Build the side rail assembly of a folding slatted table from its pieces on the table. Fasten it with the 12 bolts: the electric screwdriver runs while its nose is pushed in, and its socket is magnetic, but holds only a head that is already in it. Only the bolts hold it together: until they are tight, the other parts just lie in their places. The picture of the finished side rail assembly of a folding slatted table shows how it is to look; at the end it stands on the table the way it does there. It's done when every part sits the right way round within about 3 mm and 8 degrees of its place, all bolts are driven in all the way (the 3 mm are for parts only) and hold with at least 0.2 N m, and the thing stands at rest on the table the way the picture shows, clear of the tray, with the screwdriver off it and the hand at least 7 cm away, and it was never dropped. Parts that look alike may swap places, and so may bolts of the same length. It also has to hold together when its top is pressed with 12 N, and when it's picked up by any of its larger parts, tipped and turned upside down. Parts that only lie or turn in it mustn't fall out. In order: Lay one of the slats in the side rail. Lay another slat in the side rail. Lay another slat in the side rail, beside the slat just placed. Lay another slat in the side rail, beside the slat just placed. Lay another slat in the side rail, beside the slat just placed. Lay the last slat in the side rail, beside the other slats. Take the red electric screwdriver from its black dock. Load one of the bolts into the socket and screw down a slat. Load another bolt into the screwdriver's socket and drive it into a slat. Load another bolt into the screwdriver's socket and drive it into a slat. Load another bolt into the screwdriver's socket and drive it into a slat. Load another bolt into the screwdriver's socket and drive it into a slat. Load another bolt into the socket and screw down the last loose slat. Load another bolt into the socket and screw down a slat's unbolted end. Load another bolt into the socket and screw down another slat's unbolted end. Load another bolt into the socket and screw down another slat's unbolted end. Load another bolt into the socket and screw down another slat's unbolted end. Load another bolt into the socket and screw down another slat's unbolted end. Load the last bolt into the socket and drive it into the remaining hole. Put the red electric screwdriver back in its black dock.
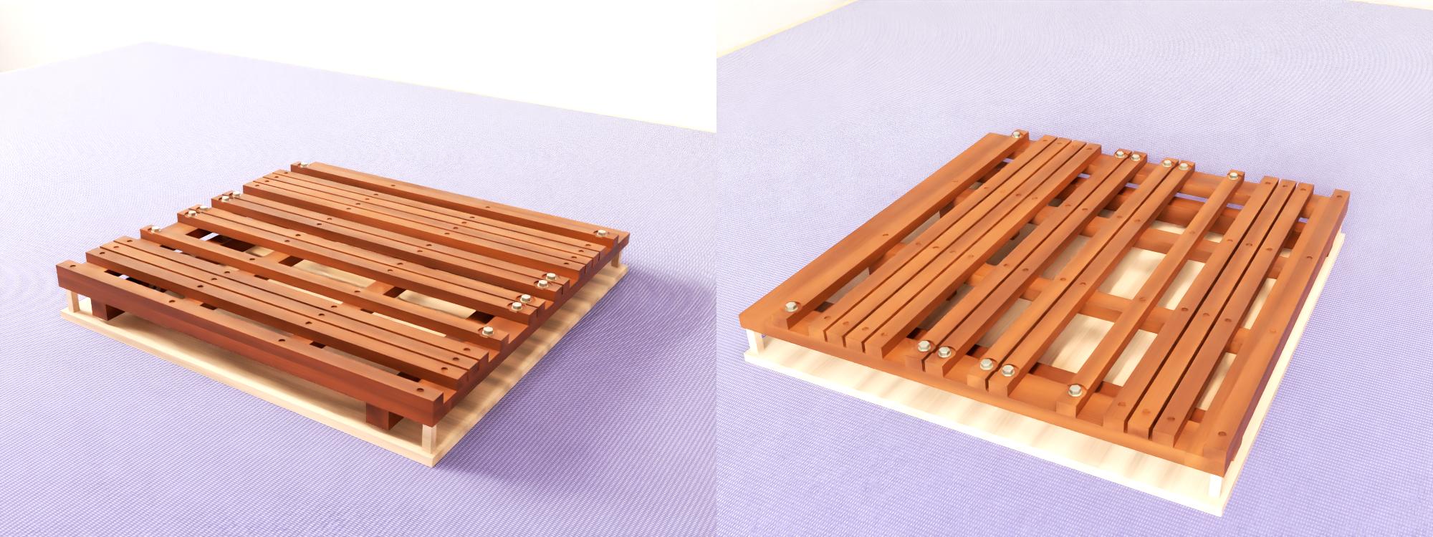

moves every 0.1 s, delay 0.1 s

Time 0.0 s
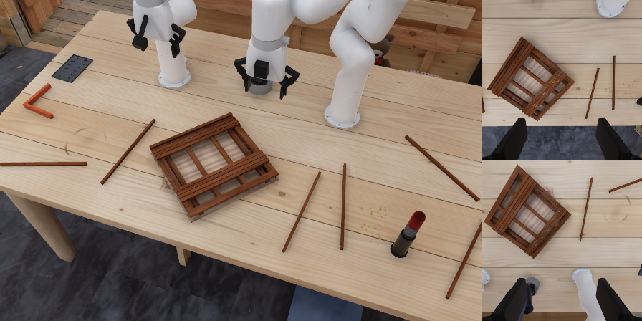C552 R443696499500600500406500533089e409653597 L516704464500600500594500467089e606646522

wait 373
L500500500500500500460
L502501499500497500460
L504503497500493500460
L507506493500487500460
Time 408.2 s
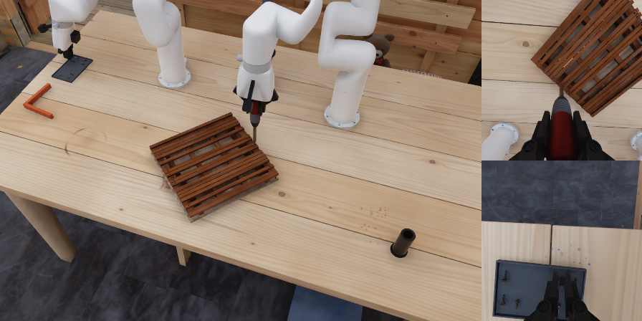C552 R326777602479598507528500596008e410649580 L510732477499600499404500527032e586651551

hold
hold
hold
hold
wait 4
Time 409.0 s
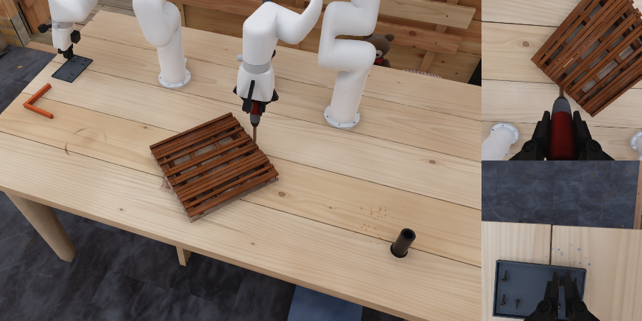C552 R326777602479598507528499596008e410649580 L510732477499600499404500527032e586651551

hold
hold
hold
hold
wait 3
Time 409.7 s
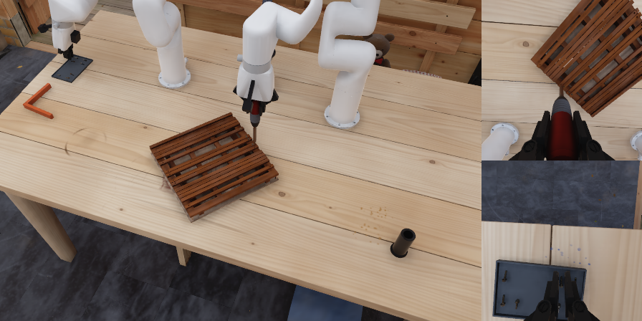C552 R326777602479598507528500596008e410649580 L510732477499600499404500527032e586651551

hold
hold
hold
hold
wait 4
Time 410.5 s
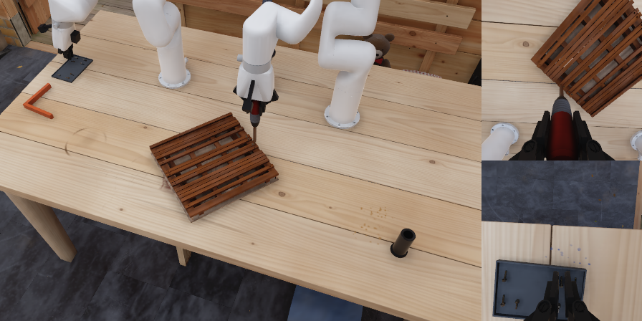C552 R326777602479598507528500596008e410649580 L510732477499600499404500527032e586651551

hold
hold
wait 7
R500502500e499501504 L500501500
R501505499500501500500 L499503500
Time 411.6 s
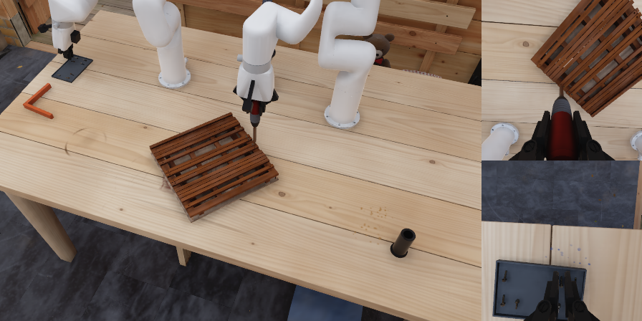C552 R326777602479598507528500596008e410649580 L510732477499600499404500527032e586651551

R501507500501502501500 L499505500
R501507499 L500505500
R501506501e496502505 L501505500
R500505499 L500504500
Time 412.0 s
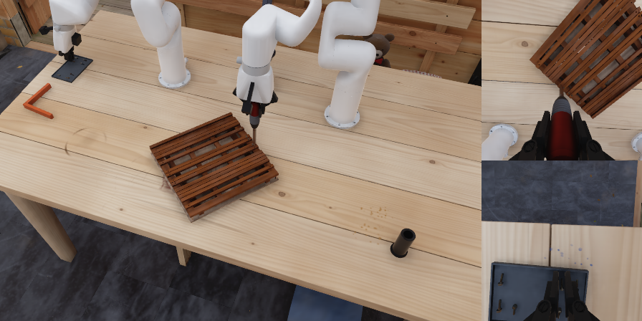C552 R327780602478597508530499595008e408650581 L510734477499600499404500527032e586651550

R500503500 L500503500
R499501500500500500492 L501502500
L501502500
L501503500
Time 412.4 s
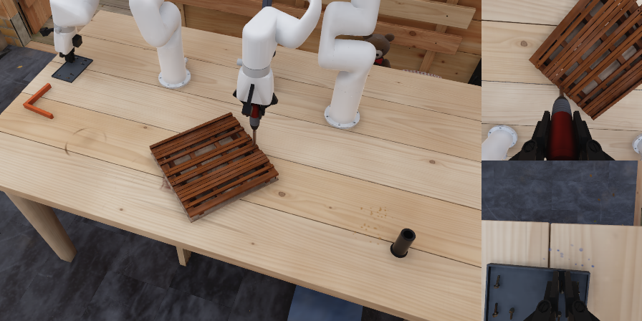C552 R327781602478597508530499595008e407650582 L510735476499600499404499527032e585651550

L500503500
hold
hold
hold
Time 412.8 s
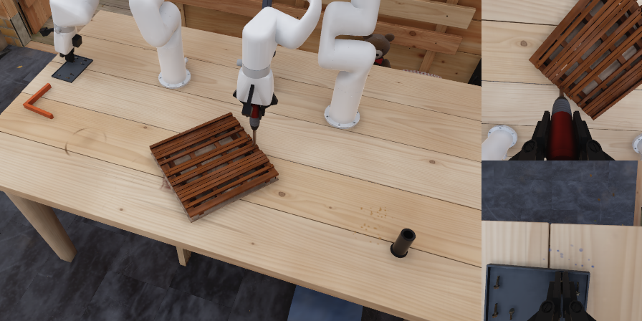C552 R327781602479597508530499595002e407650582 L510735476499600499404500527032e585651550

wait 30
L501501500
L501499500
L501498500
L501496500
hold
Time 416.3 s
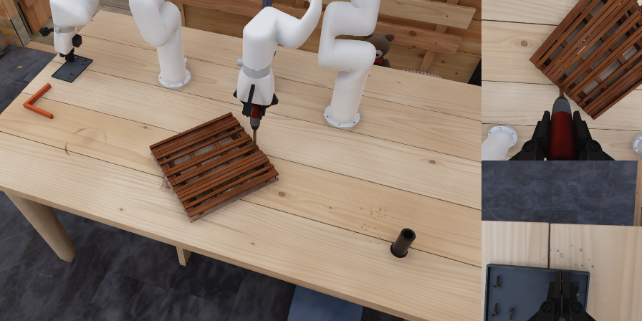C552 R327781602478597508530499595002e407650582 L510735476499600499404500527032e586651550

L499498499
L500501499
L500502499
L500502500
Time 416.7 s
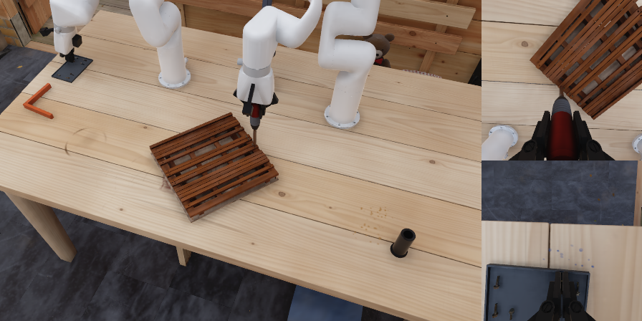C552 R327781602478597508530499595002e407650582 L510734476499600499404500527032e586651550

L500502500
L500502500
L500503500
hold
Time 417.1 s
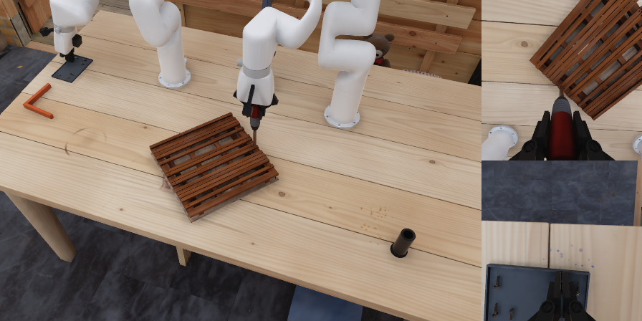C552 R327781602478597508530499595002e407650582 L510735476499600499404500527032e585651550

hold
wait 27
L501501500
L501499500
L500498500
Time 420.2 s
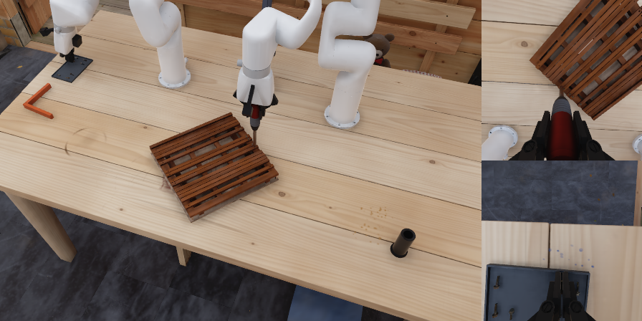C552 R327781602478597508530499595002e407650582 L510735476499600500404500527032e585651549

L499496501
hold
L500498500
L501501500
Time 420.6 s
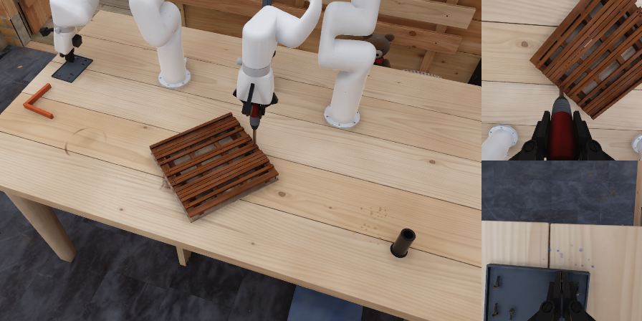C552 R327781602478597508530499595002e407650582 L510734476499600499404500527032e586651550

L501502500
L500502500
L500502500
L500503500
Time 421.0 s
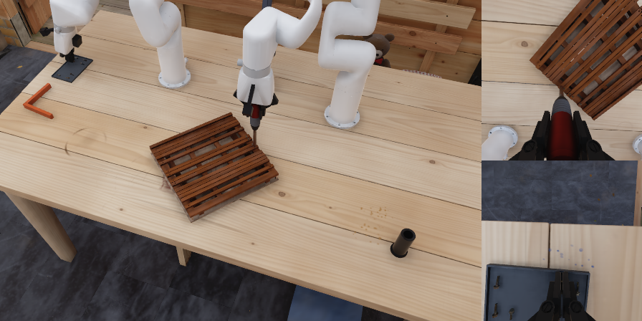C552 R327781602478597508530499595002e407650582 L510735476499600499404500527032e586651550

hold
L500503500
L500503500500500500500
hold
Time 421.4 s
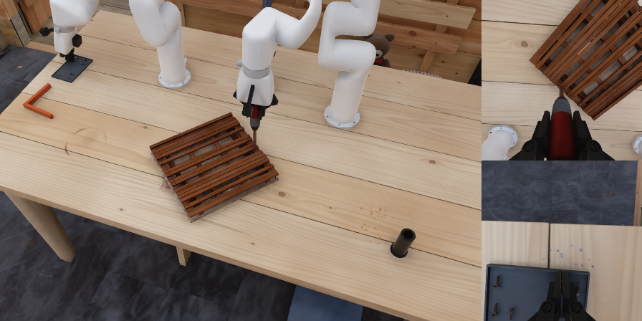C552 R327781602478597508530499595002e407650582 L510735476500600499404500527032e585651549

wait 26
L500501501
L500499501
L500498500500500500500
L499496499
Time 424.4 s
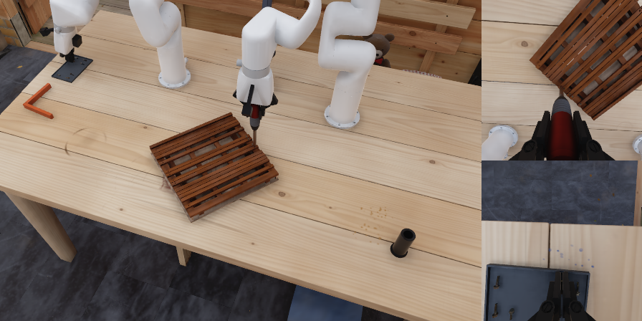C552 R327781602478597508530499595002e407650582 L510735476500600499404500527032e585650549

L498496499501500499500
hold
L500501500
L499502500
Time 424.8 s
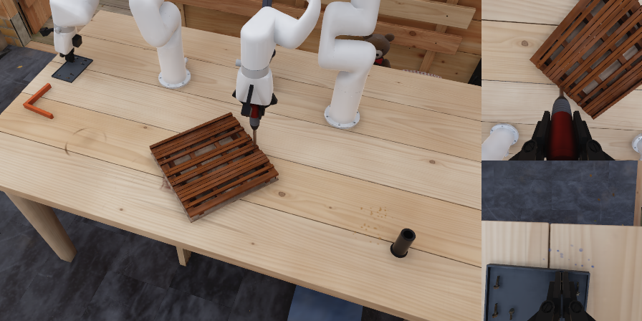C552 R327781602478597508530499595002e407650582 L510734476501600500404501527032e585650548

L500503500
L500502500
L500501500
hold
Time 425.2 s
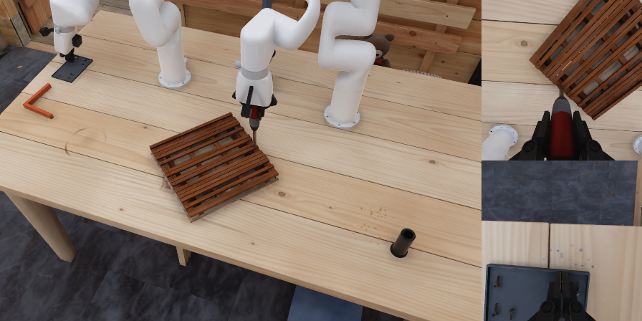C552 R327781602478597508530499595002e407650582 L510736476501600500404501527032e585650548

L500500500
hold
hold
hold
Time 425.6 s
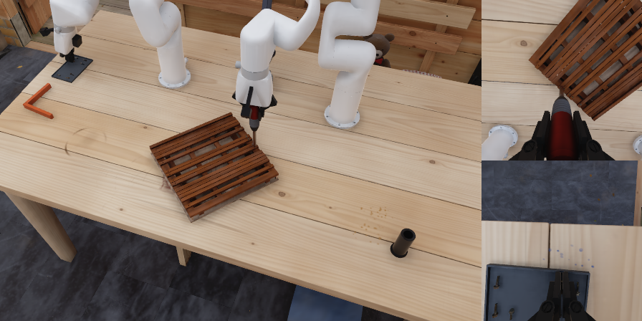C552 R327781602478597508530499595002e407650582 L510736476501600500404501527032e585650548

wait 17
L500501500
L500503500
L500504500
L500503500
L500504500
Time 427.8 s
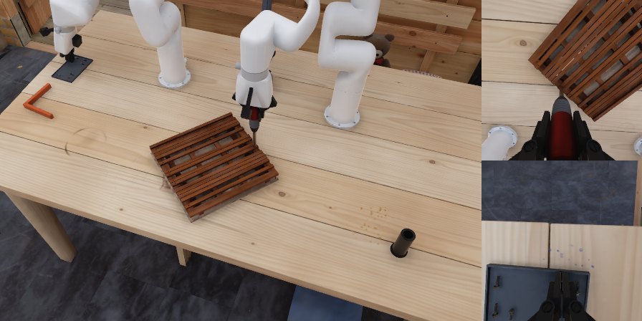C552 R327781602478597508530499595002e407650582 L510737476501600500404501527032e585650547

L501505500
hold
L501504500
L500503501
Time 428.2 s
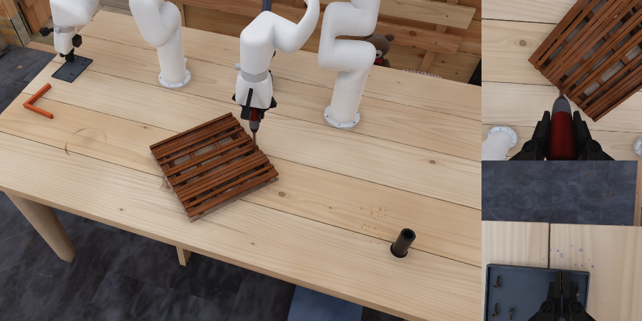C552 R327781602478597508530499595002e407650582 L510738476501600501404501527032e584650547

hold
hold
hold
Le506497492
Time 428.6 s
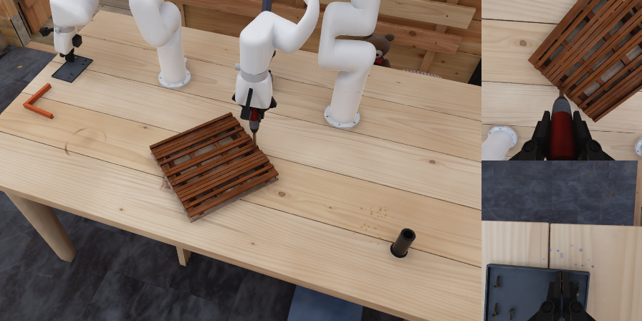C552 R327781602478597508530499595002e407650582 L510738476501600500404501527032e584650547

L501504500
L501505500
hold
R500498500
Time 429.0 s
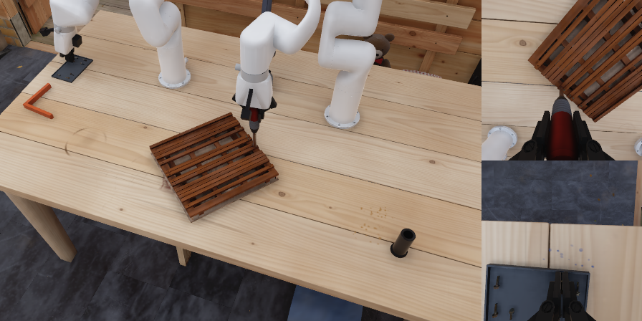C552 R327781602478597508530499595002e407650582 L510738476501600501404501527032e586649544

R501493500
R500487497 L500505501
R500485493500499498500
R500486484501498495500
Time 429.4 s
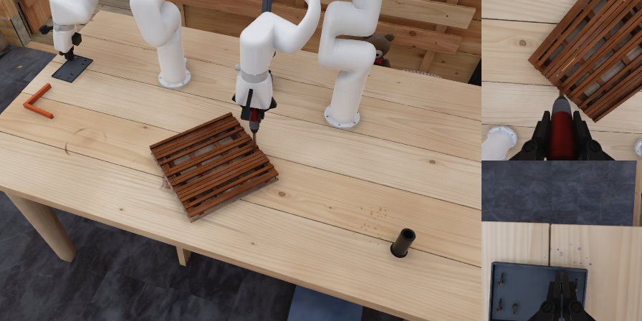C552 R327778602478597508530499595002e410649582 L510738476501600500404501527032e586649544

R500488473501498492500
R501490464501497489500
R503490458501496486500 L501505501
R505489456501496486500
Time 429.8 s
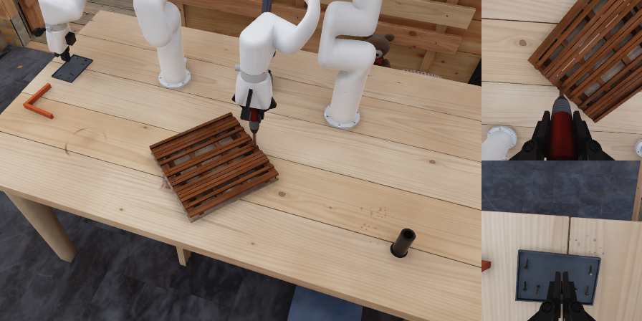C552 R327773591488599509527495596002e413648578 L510738476501600500404501527032e586649544

R509490456501497485500
R513491458501497485500
R515491459501496486500 L500505500
R519492459500496485500
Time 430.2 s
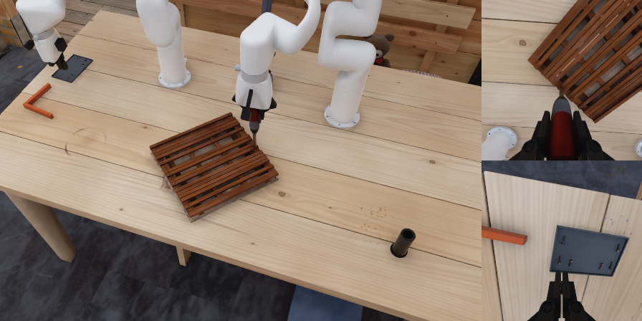C552 R331769573508599510520488597002e412648575 L510738476501600500404501527032e586649544

R521494460500496485500e489504497
R523494461500496485500
R525495463500497485500 L501505501
R528496464499497485500
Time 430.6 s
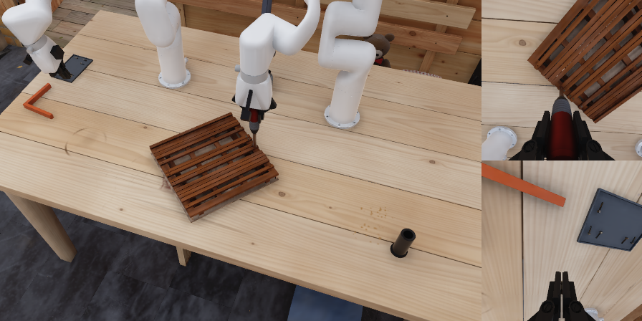C552 R340766556528595512511484598002e409649573 L510739476501600501404501527032e586648544

R531496465499496485500
R533497466499496485500
R535497467498497485500
R538498468498498485500
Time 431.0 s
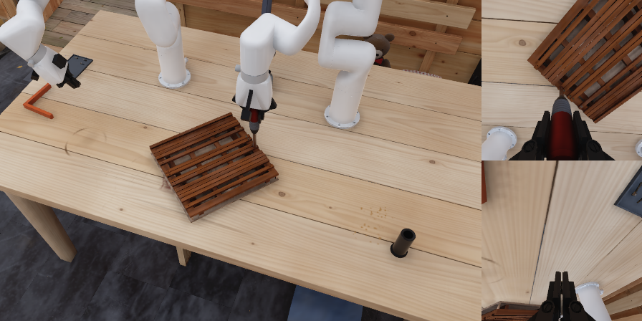C552 R353764541546588514502483599002e405651570 L510739476501600500404501527032e586649544

R540497468498498486500
R546499468498497485500
R547499471498497486500
R548500473498498486500 L500505501
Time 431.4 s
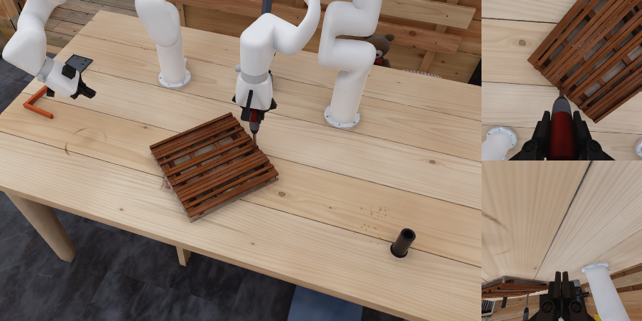C552 R371763527563576514495486599002e403652566 L510739476501600500404501527032e586649544

R549501474498498486500
R551502477498498486500
R548502480498498487500
R546502481498499488500
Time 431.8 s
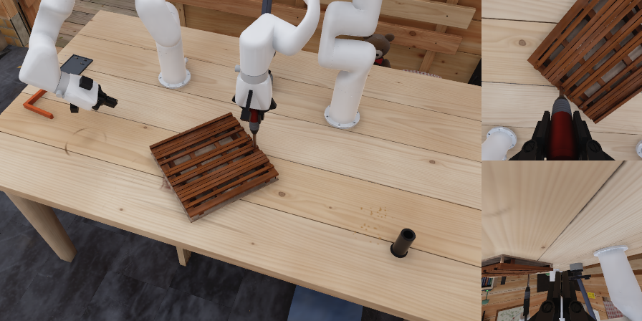C552 R392763516577562515488490599002e401654563 L510739476501600500404501527032e586649544

R551503481497499488500
R551503482497499489500e494505495
R553503483498499489500
R547504487498500490500
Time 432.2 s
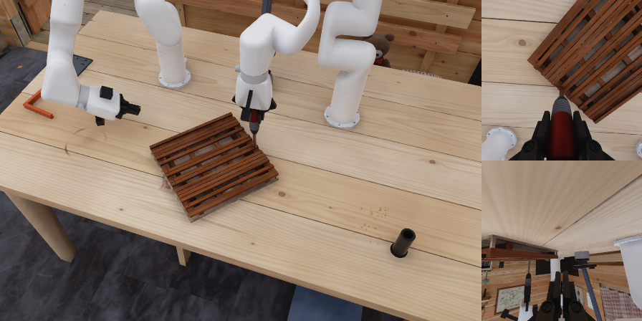C552 R413764508586548516484496599002e399656560 L510739476501600500404501527032e586649544

R536503491498501493500 L501505500
R521502494499501496500
R511501496499500498500 L500504501
L500504501
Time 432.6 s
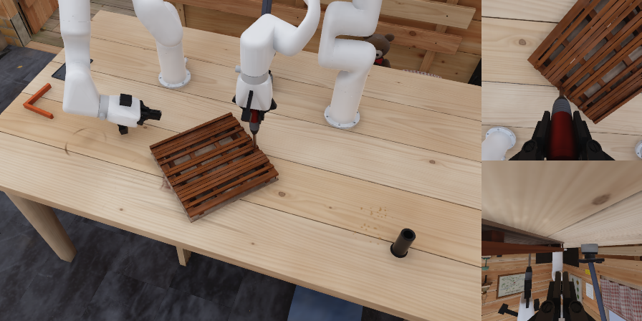C552 R430765504591538515484499599002e397658557 L510739476501600501404501526032e586649544

hold
hold
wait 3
L501502501500498501500
L501500501500496501500
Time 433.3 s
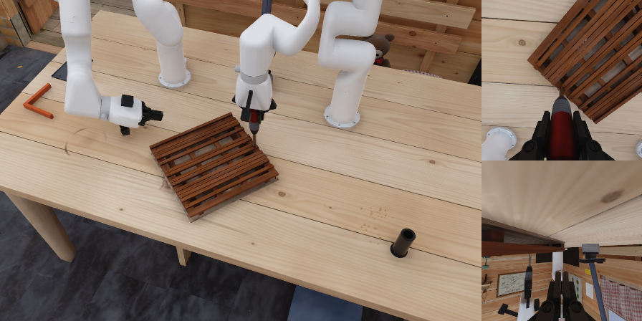C552 R430765504591538515484500599002e396658557 L510739476501600500404501527032e586648544

L500498501500496500500
L500497500
L500496500
L500494500501499500500
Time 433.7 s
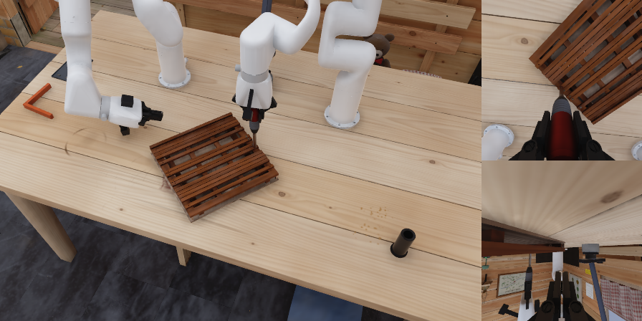C552 R430765504591538515484500599002e396658557 L510738476501600500403501522032e586649545

L500493500
L500496500
hold
hold
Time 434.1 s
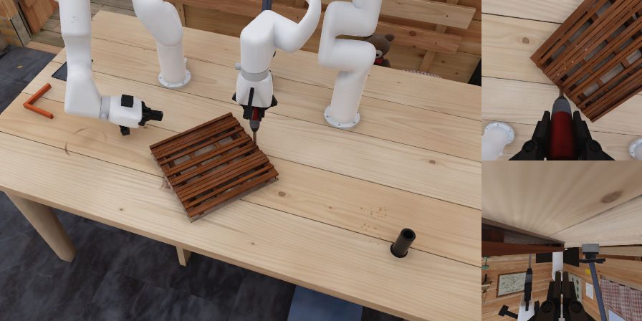C552 R430765504591538515484500599002e396658557 L510737476501600501402501522032e586649545

L500499500
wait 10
L500497500
L499492501
L495487502500499501500
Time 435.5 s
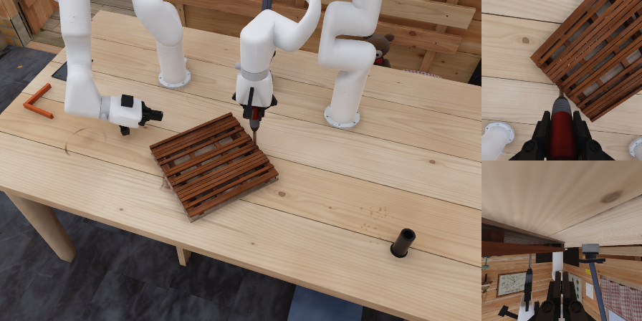C552 R430765504591538515484500599002e396658557 L510736476501600501402501522032e586649545

L486489505500497500500
L477493508499495500500
L466494513499492500500
L456492516499490500500
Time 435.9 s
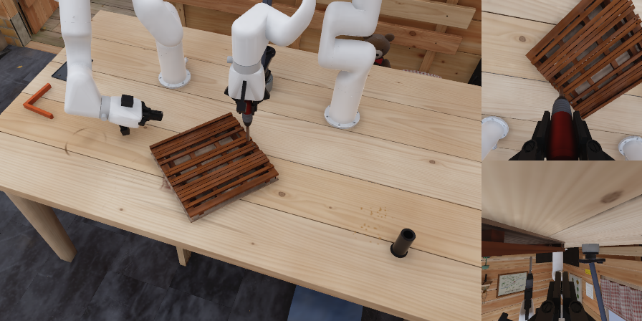C552 R430765504591538515484500599002e396658557 L502732479501600500401501516032e585649544

L454490517500490500500
L452489518500490500500
L453489518499490500500
L451488519500489501500e490504414
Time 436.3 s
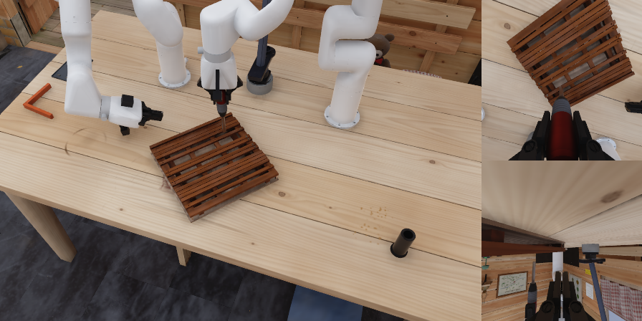C552 R430765504591538515484500599002e397658557 L482728486502600499400502500032e579646529

L452487518500489502500
L451491518500489501500
L452491520499489501500
L453490519499489500500
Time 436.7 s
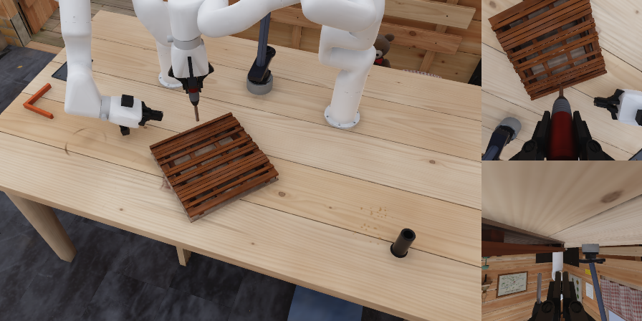C552 R430765504591538515484500599002e397658557 L461723493500600499401500484032e570651498

R500500500 L452489520499490501500
L455490518499490500500
L461491516499492501500
L470494512499494501500
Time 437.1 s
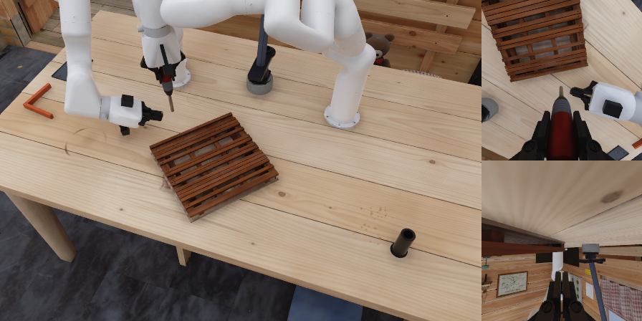C552 R430765504591538515484500599002e396658557 L441719501500600498405500468032e550663495

L480495508500496501500
L490496506500498500500
hold
hold
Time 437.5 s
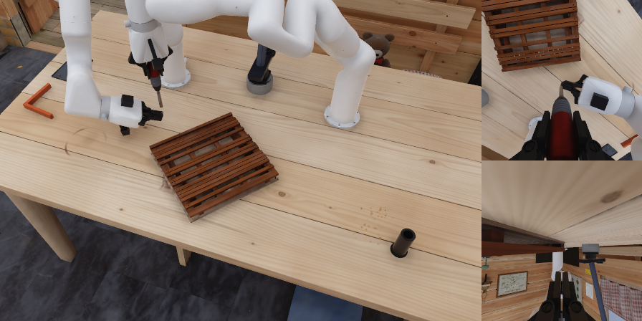C552 R430765504591538515484500599002e396658557 L434718504500600498407499463032e540670499

L500499500
hold
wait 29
L500501500
L500504500
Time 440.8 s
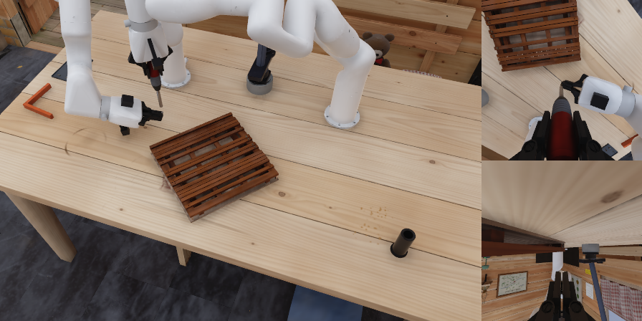C552 R430765504591538515484500599002e396658557 L434718504500600498407499463032e539670499

L499508500
L499511500499500500500
L499512501499500499500e498504496
L500508501
